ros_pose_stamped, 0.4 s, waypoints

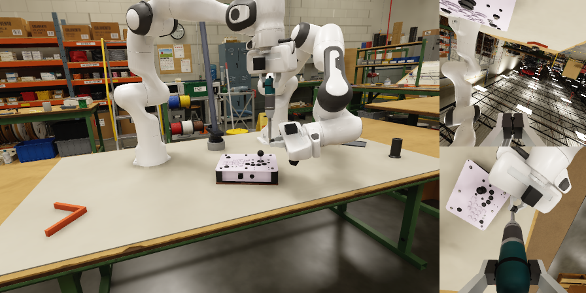R 562 22 1130, 0 1 -100, 98 17 0, 34. L 564 35 934, -38 -91 -15, 90 -34 -26, 2. Camera 1278 -384 1172, -91 29 -29, 32 95 -5
right_pose: {position: {x: 0.5618, y: 0.0224, z: 1.1298}, orientation: {x: -0.643, y: -0.766, z: -0.004, w: 0.002}}
right_gripper: {position: 0.0335}
left_pose: {position: {x: 0.5642, y: 0.0351, z: 0.9336}, orientation: {x: 0.569, y: 0.500, z: -0.587, w: 0.286}}
left_gripper: {position: 0.0018}

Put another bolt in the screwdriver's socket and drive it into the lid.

right_pose: {position: {x: 0.5620, y: 0.0226, z: 1.1301}, orientation: {x: -0.643, y: -0.766, z: -0.002, w: -0.001}}
right_gripper: {position: 0.0000}
left_pose: {position: {x: 0.5624, y: 0.0357, z: 0.9376}, orientation: {x: 0.569, y: 0.499, z: -0.587, w: 0.286}}
left_gripper: {position: 0.0000}
